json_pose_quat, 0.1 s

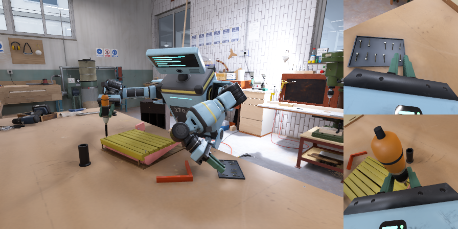R 683 -108 945, 65 49 -58, 63 -78 4, 35. L 583 460 791, -25 76 -60, 95 32 0, 13. Base. Camera 1240 719 1153, -78 -59 -22, -60 80 0
{"right": {"position": [0.683, -0.108, 0.945], "rotation": [0.136, -0.836, -0.304, -0.436], "gripper": 0.035}, "left": {"position": [0.583, 0.460, 0.791], "rotation": [0.360, -0.523, -0.727, -0.261], "gripper": 0.013}, "base": [0.000, 0.000, 0.000]}

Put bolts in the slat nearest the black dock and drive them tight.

{"right": {"position": [0.686, -0.116, 0.941], "rotation": [0.146, -0.838, -0.287, -0.441], "gripper": 0.000}, "left": {"position": [0.583, 0.461, 0.791]}}
